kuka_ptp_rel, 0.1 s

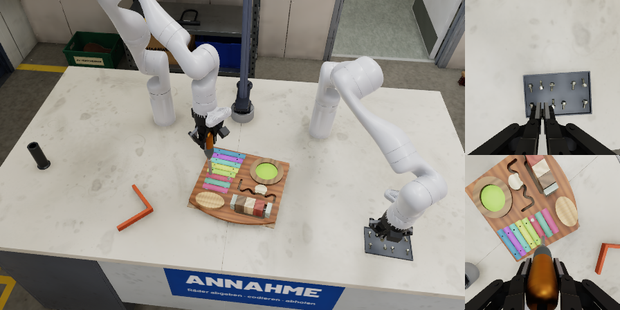R joints -1 27 -56 105 25 61 -14, 361 -85 210, 0 1 -100, 76 -65 -1, 34. L joints 3 55 37 74 -25 71 -137, 569 493 77, -19 3 -98, 14 99 0, 4. Camera 1191 87 1103, -65 -7 -75, -11 99 0

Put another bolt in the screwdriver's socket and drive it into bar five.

R: PTP_REL {A1 0.14, A2 0.16, A3 0.16, A4 0.21, A5 0.18, A6 -0.33, A7 -0.16}
R: GRIP(0.0)
L: GRIP(0.0)
